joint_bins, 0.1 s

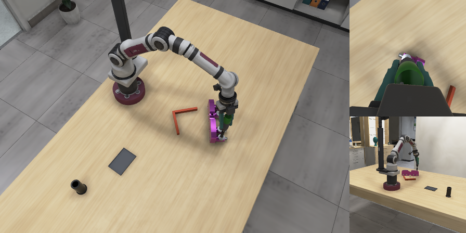R joints -4 44 69 -30 66 32, 550 -8 165, 21 -16 -96, -64 -77 -1, 32. Camera 629 -577 1158, -25 43 -87, 86 51 0

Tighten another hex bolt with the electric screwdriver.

128 127 127 127 131 126 0
